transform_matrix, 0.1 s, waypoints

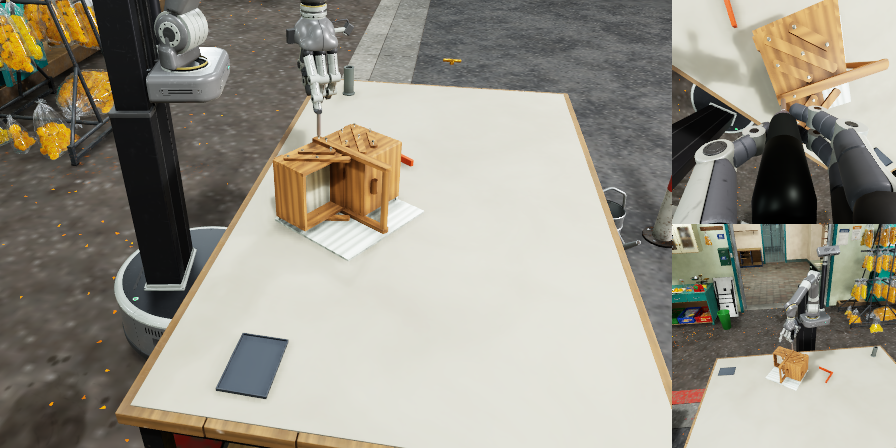R 446 -359 321, -1 -1 -100, 41 -91 0, 19, tips 0 -24 175, 30 15 178, 0 19 177, -30 95 176. Base. Camera 486 -1762 855, 1 84 -55, 100 -1 0
matrix: 0.914 0.406 -0.014 0.446 0.406 -0.914 -0.008 -0.359 -0.016 0.001 -1.000 0.321; gripper: 0.019; thumb: 0.000 -0.024 0.175; index: 0.030 0.015 0.178; middle: 0.000 0.019 0.177; ring: -0.030 0.095 0.176
base: 0.000 0.000 0.000

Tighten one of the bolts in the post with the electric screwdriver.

matrix: 0.913 0.407 -0.013 0.446 0.407 -0.913 0.004 -0.358 -0.010 -0.009 -1.000 0.321; gripper: 0.005; thumb: 0.000 -0.001 0.166; index: 0.030 -0.002 0.170; middle: 0.000 0.003 0.171; ring: -0.030 0.094 0.176
